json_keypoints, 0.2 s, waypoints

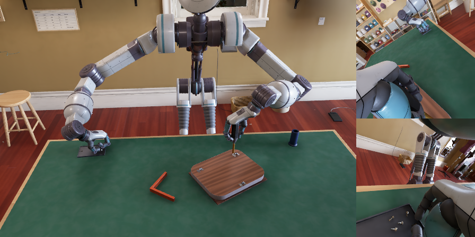R 470 -568 770, -7 6 -100, -65 75 9, 3, tips 24 41 133, 27 75 135, 9 55 92. L 589 142 921, 1 0 -100, -17 99 -1, 21, tips 24 -38 153, 34 -78 154, 8 -80 154. Base. Camera 1793 -144 1795, -85 0 -53, 2 100 -3
{"right": {"points": [478.6, -575.7, 889.4, 477.2, -576.9, 768.8, 462.3, -559.8, 771.0], "thumb": [24.1, 41.4, 133.3], "index": [27.0, 74.8, 135.2], "middle": [8.8, 54.5, 92.4]}, "left": {"points": [587.1, 142.9, 1040.6, 585.2, 162.5, 920.4, 592.1, 122.1, 920.7], "thumb": [24.0, -37.7, 152.7], "index": [34.1, -78.1, 154.0], "middle": [7.9, -80.0, 154.4]}, "base": [0.0, 0.0, 0.000]}

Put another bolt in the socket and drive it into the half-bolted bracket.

{"right": {"points": [478.0, -574.4, 882.4, 476.6, -576.9, 761.9, 460.8, -559.7, 764.0], "middle": [8.8, 54.5, 92.6]}, "left": {"points": [589.1, 142.4, 1039.6, 586.5, 155.3, 919.6, 590.9, 129.4, 919.6], "thumb": [24.7, -63.6, 143.7], "index": [31.9, -67.5, 150.2], "middle": [8.2, -67.5, 149.6]}, "base": [-0.3, 0.0, 0.001]}
